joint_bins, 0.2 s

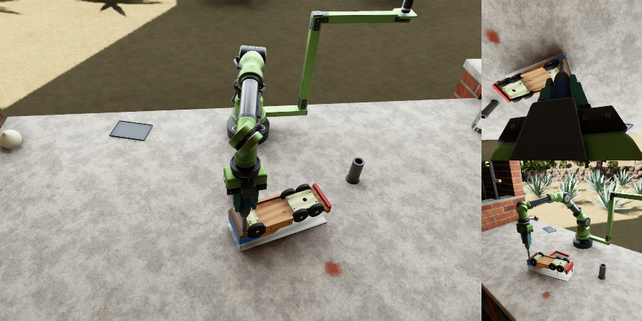R joints 4 38 -5 58 -27 100 -46, 524 -59 977, 1 1 -100, 12 -99 0, 32. Camera 1060 -115 1685, -70 6 -71, 7 100 1

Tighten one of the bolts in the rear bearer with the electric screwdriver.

128 127 129 125 126 132 121 61
